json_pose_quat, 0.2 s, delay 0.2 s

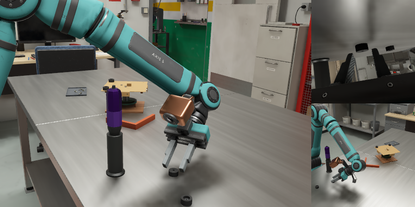R 596 -222 27, -70 -43 -57, 53 -85 0, 36. Base. Camera 198 -794 398, 49 82 -29, 86 -51 2
{"arm": {"position": [0.596, -0.222, 0.027], "rotation": [0.128, 0.853, 0.244, -0.444], "gripper": 0.036}, "base": [0.000, 0.000, 0.000]}

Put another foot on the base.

{"arm": {"position": [0.596, -0.222, 0.022], "rotation": [0.128, 0.850, 0.244, -0.449]}}
